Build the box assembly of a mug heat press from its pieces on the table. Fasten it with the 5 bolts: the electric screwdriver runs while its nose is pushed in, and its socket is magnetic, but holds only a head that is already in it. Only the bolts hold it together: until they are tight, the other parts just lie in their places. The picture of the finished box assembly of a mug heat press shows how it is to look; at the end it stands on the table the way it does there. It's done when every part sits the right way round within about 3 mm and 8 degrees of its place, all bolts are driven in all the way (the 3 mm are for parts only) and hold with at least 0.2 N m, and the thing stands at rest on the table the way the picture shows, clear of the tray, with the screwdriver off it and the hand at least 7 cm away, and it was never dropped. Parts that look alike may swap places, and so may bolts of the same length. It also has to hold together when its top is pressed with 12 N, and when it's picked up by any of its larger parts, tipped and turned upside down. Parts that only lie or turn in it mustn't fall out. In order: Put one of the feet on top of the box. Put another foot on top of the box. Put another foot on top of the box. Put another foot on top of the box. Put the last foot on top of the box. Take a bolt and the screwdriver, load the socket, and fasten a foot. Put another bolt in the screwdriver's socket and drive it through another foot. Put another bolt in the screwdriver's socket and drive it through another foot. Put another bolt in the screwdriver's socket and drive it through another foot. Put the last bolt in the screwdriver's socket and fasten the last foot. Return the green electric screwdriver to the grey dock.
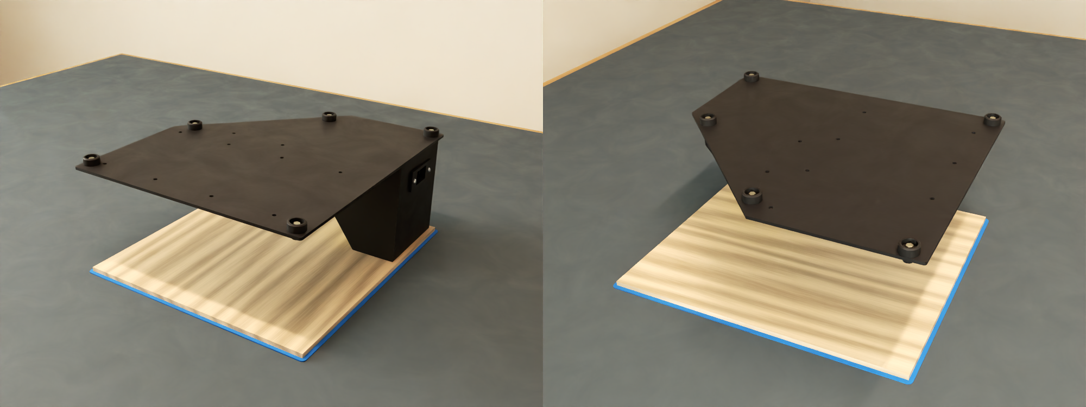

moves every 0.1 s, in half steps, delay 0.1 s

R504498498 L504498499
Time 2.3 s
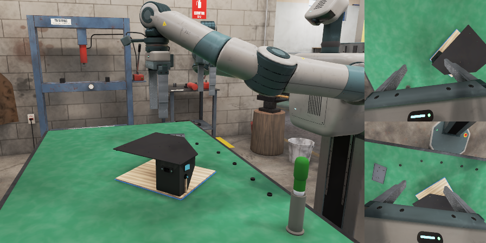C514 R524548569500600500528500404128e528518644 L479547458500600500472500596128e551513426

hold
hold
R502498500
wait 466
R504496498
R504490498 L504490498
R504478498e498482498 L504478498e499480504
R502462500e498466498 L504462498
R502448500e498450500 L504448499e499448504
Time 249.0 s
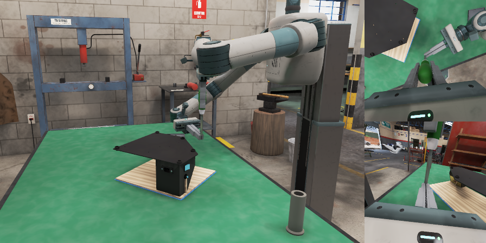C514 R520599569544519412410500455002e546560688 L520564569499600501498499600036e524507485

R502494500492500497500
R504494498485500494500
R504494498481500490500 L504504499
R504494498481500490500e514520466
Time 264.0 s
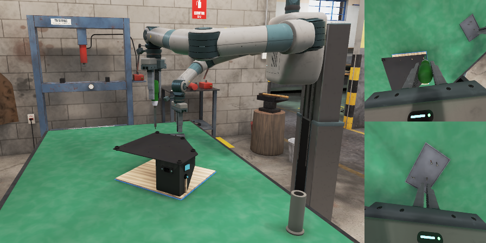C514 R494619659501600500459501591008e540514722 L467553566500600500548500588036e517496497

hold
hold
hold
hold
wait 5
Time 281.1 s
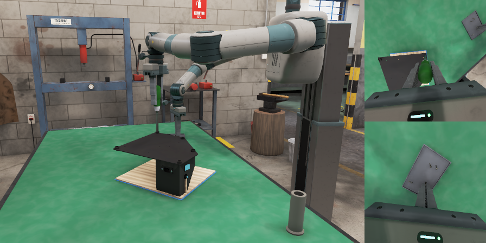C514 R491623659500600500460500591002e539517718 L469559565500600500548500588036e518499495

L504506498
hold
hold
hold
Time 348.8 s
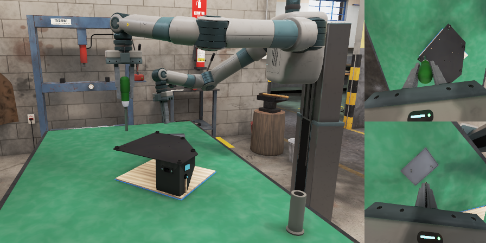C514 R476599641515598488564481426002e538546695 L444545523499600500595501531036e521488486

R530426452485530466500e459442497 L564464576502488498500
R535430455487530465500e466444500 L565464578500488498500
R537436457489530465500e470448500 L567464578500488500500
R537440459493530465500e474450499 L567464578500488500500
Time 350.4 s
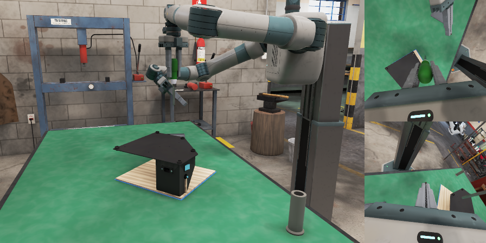C514 R502569615565556449468459415002e530532696 L489530578499600500580500560036e517478498

R542508482505522459500e519528504 L569502578500488500500
R542512482507522459500 L568502576500488498500
R540516483507520459500 L568504576500490498500e486494564
R540522483507520459500 L566506576502490500500
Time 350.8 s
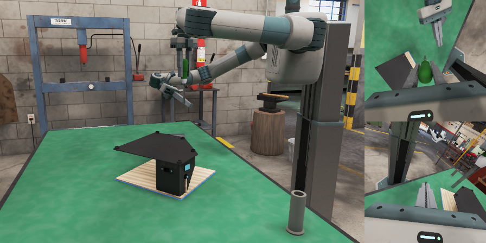C514 R509571612570541442448472419002e534537698 L501531592500600499575501567036e514477508

R538526483507520459500 L567508578502490500500
R536528485507518461500 L562510571502492500500
R529526488506514465500 L555510564500494500500
R521522491505510473500 L540514545500496500500
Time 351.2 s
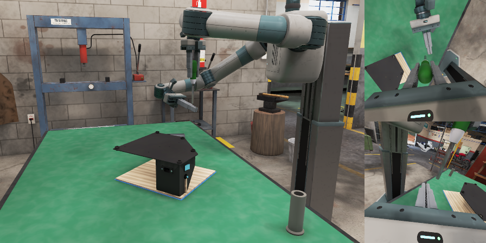C514 R516575610571525435435490425002e539543698 L512533606500600500571500571036e512477521

R515516492504508481500 L528518527
R511510494503504490500 L513514510
hold
hold
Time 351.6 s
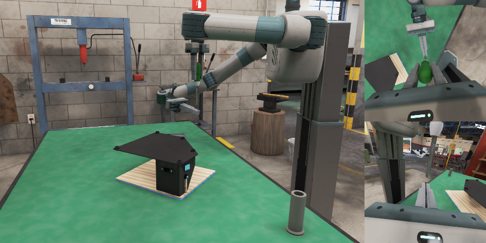C514 R518578609571519432431499428002e542547698 L516536611500600500570500572036e511478527

hold
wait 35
L504498498
L507506495
L513516490
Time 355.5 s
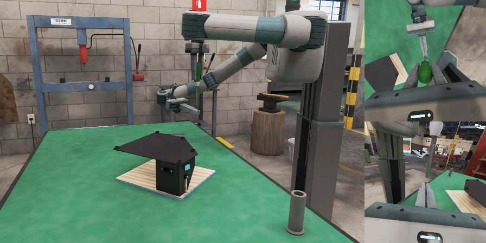C514 R518579609571518432431500428002e542547698 L516537611500600500570500572036e511478527

L515520488
L513518490
L509514493
R502496498 L506510497
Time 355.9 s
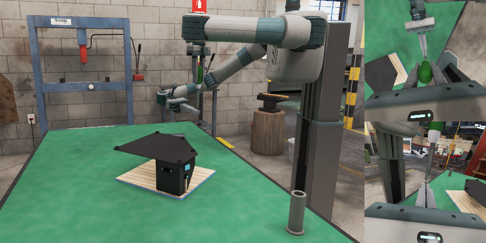C514 R518579609571518432431500428002e542547698 L518540610499600500570501572036e511481526

L504508498
L502506498
R504498498 L502506498
L502508498
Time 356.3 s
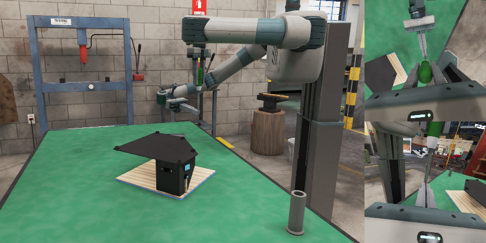C514 R518579609571519432431500428002e542547698 L518542610500600500570500572036e511482526

L502508498
R502494498500500498500 L502508498
L502506498
L502508498
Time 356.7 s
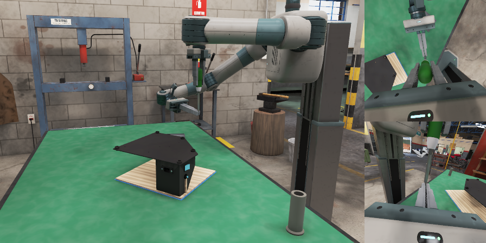C514 R518579609571519432431500428002e542547698 L518543610500600500570500572036e511483526

R504492498496500497500
R504492498491500491500 L504508498
R504492498486500486500
R505494495484500484500
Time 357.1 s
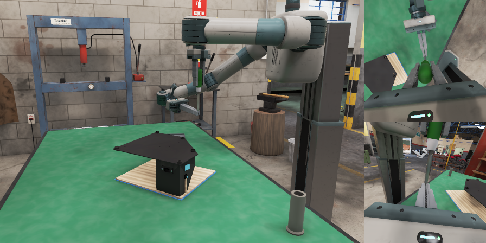C514 R518579609571517432431500428002e542548697 L518544610500600499570501572036e511483526

R505494495486500486500
R504494498488500487500
R504494498491500491500 L504502498
L504498498
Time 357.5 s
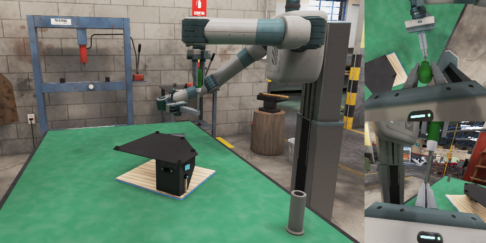C514 R518579609572505431431500428002e543551694 L518544610500600500570501572036e511483526

L504496498
L504494498
hold
hold
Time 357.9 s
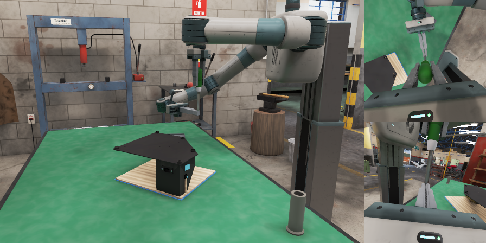C514 R519579609572502431431500428001e543552693 L518543610500600500570501572036e511483526

hold
hold
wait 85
R502498498500500500515
hold
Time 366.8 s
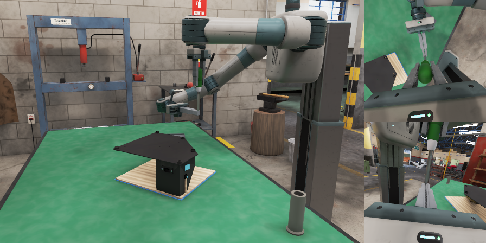C514 R519579609572502431431500428001e543552693 L518543610500600500570501572036e511483526

hold
hold
hold
R495502507 L502488498
R482510518500500502500 L502480498
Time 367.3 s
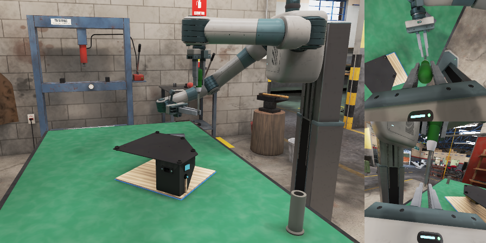C514 R518578609572502431431500428016e543552692 L518544610500600500570500572036e511483526

R471518528502498512500 L498472488
R469522528505496526500 L494470472500502500500
R479518521507494537500 L490476457502504500500
R492514513507494541500 L487484447502508500500
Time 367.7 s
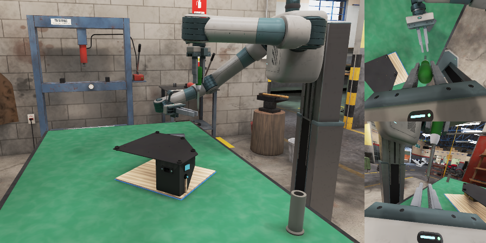C514 R514581613572507431432496427016e540550691 L517540608500600500570500571036e511481524

R499510506506492544500 L487494443500510500500
R501508508506490544500 L484498442498510500500
R497510510506488544500 L484500442498510500500
R494514513506486544500 L482502442500512500500
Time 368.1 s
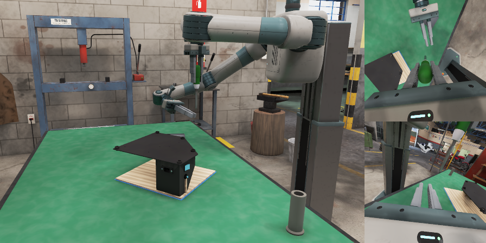C514 R513584615571528435438482424016e539546696 L515539599500600500574500568036e512481515

R490516515503484542500e488472516 L484502442500514500500
R488516516503484542500 L484504442500514500500
R484518520505482542500 L486504441500514500500
R481520525505482542492 L485506444500514500500
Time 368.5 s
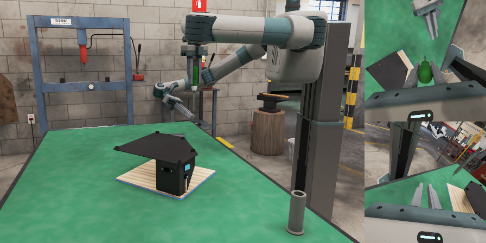C514 R511587617568545442450470419016e538541700 L511540590500600500578500562036e514482505

R479522527505480540500 L485508444500516500500
R476522529505478538500 L485508444500516500500
R472522532505476538500 L485508444500516500500
R470524534505476538500 L485506444500514500500e520504449
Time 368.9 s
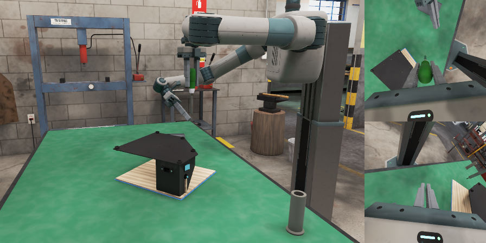C514 R507591623559565452471462412007e537538702 L508542579500600500584500554036e517485495

R470526536505476538500 L485506444500514500500
R468526536505474538500 L485506445500514502500
R464526537507474535500 L487506443498516502500
R462526537507472535500 L487508443498516500500
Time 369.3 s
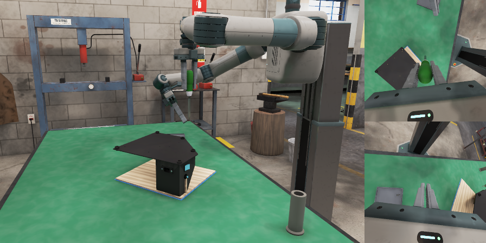C514 R501596629549578462493460409007e537535704 L505543569500600501589499546036e521485486

R460526537508472533500 L485508444500514500500
R458526538508470533500 L485510444500512500500
R457524538508470533500 L485510445500512500500
R457524540508468531500 L485512445500512500500
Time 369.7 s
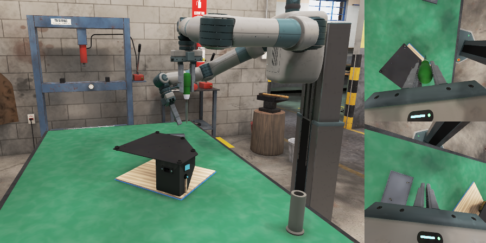C514 R494601636538589473517465408007e536533705 L502545559500600500593500538036e525487478

R457524540508468531500 L485514445500512500500
R455524540510468531500 L485516447500510502500
R453522538510468529500 L488520455500508502500
R453520538510466529500 L491522465500506500500
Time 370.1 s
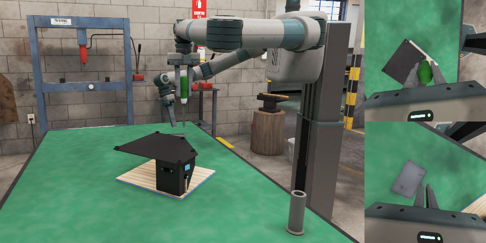C514 R485606643524596484541475412007e536531706 L499548549500600501595500531036e530489470

R452520536512466527500 L495522478
R450520537512466527500e496488499 L499520490
R456528534511470525500 L502512498
R462538531511472521500
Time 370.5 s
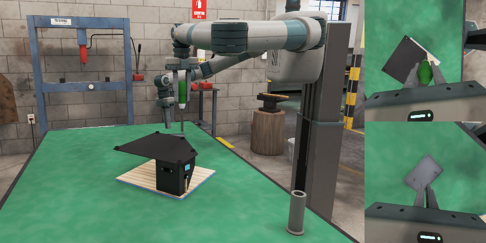C514 R476610649510599494562489422007e535530706 L497553545500600501596500528036e532492467

R477544521508480515500
R485540510
R494528503
hold
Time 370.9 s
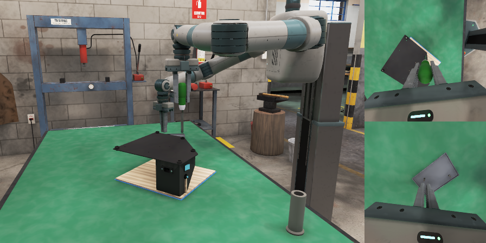C514 R471616653502600499572498431007e536531706 L497554545500600501596500528036e532492467

R502502500500500502500
hold
hold
hold
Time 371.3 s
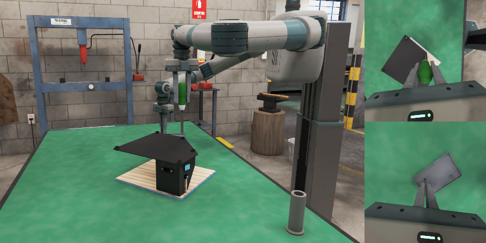C514 R470619654500600500572500431007e536532705 L497554545500600501596500528036e532492467

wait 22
R502502504
R505506507
R506512511
R507514511
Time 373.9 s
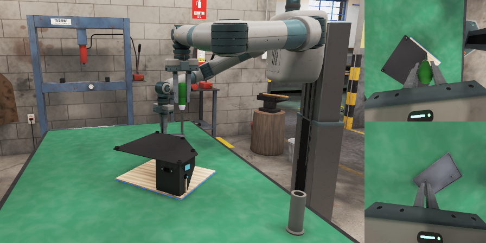C514 R471620654500600500572500431007e536532705 L497554545500600501596500528036e532492467

R505514509
R505512505
R502508502
hold
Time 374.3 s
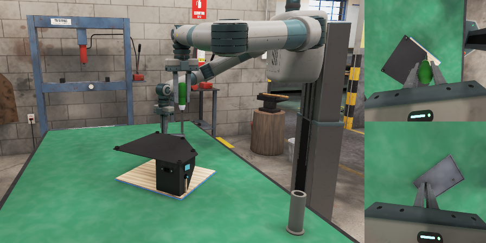C514 R471623656500600500572500431007e537533706 L497554545500600501596500528036e532492467

R502500498
R502498500500500500493
hold
hold
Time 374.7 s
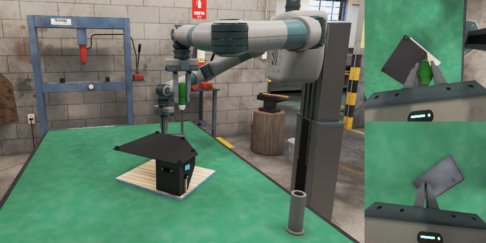C514 R471623656500600500572500431007e537534706 L497554545500600501596500528036e532492467

hold
hold
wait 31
L503498496
L505500489
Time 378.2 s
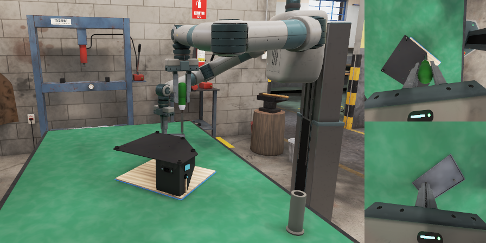C514 R471623656500600500572500431002e537534706 L497554545500600501596500528036e532492467

L504504485
L504508487
L503510492
L504508498
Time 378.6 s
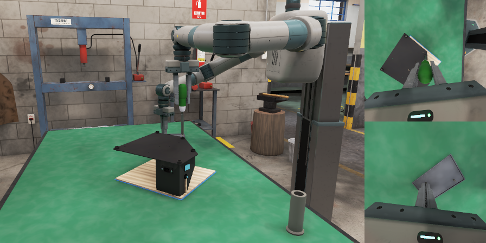C514 R471623656500600500572500431002e537534706 L497555542500600501596500528036e534493465

L502506500
hold
L502500500
L504500499
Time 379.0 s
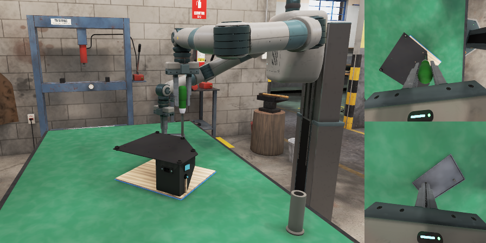C514 R471623656500600500572500431002e537534706 L497557542500600501596500528036e534494465

hold
L502500500
hold
L502498502
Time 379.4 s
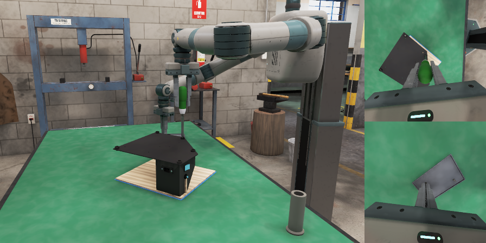C514 R471623656500600500572500431002e537534706 L497557542500600501596500528036e534494465

hold
hold
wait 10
L502498500
L502500502
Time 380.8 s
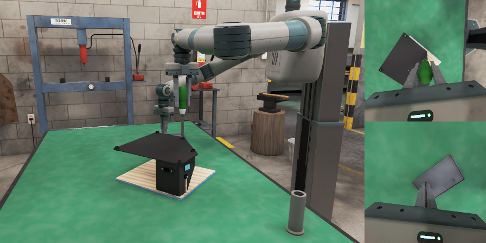C514 R471623656500600500572500431002e537534706 L498558542500600501596500528036e534494465

hold
L502500500
L502500500
hold
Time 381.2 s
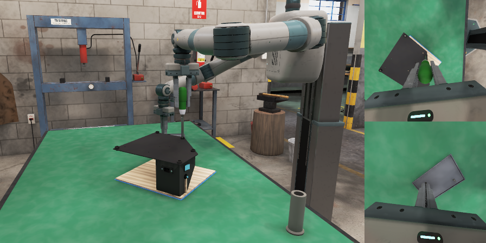C514 R471623656500600500572500431002e537534706 L497558542500600501596500528036e534495465

L504500499
hold
hold
L502498500
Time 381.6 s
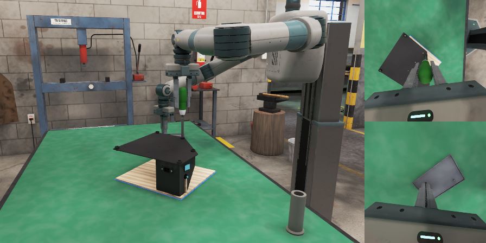C514 R471623656500600500572500431002e537534706 L498558542500600501596500528036e534495465

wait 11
L502500500
L502502500
L502504500
L502508500
hold
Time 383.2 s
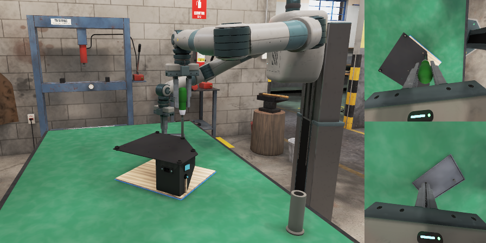C514 R471623656500600500572500431002e537534705 L497559542500600501596500528036e534495465

hold
hold
hold
L502506500
